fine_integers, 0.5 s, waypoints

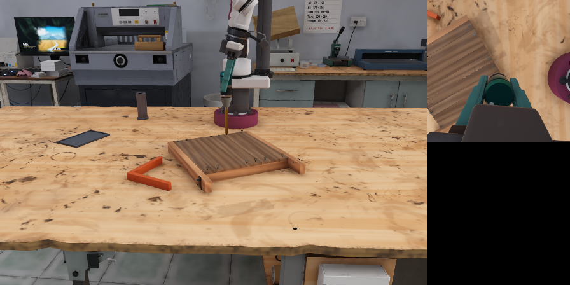R 254 -41 189, -4 -24 -97, -99 17 0, 35. Camera 1349 -32 384, -94 -4 -33, -4 100 -1
25446,-4053,18930,18999,-22549,2316,3542

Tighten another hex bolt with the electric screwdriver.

25485,-4020,18573,19000,-22535,2317,2543
